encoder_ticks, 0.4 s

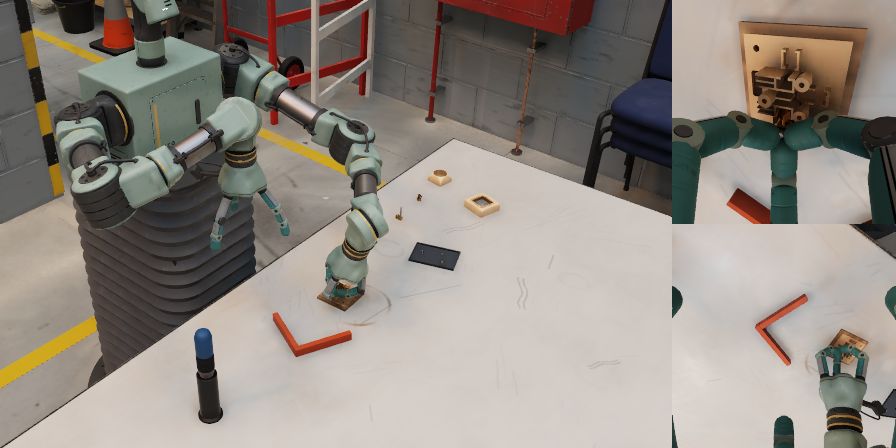R joints 99 34 -77 113 -123 130 124, 431 -137 281, 0 0 -100, 0 100 0, 142, tips 0 -82 147, 71 41 147, -71 41 147. L joints 74 12 -86 63 -126 114 47, 510 56 26, -33 -4 -94, 78 56 -29, 0, tips 0 9 132, 9 -7 133, -4 -2 131. Torso joints 330. Base. Camera 1406 -1093 1204, -51 65 -56, 78 62 2
3171,2437,1168,3331,647,3522,3461,142,0,-82,147,71,41,147,-71,41,147,2885,2182,1066,2765,614,3347,2587,0,0,9,132,9,-7,133,-4,-2,131,330,0,0,2048

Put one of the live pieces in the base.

3171,2437,1168,3331,647,3522,3460,142,0,-82,147,71,41,147,-71,41,147,2881,2183,1066,2764,616,3342,2580,0,0,8,132,3,-1,127,-2,-1,129,330,0,0,2048
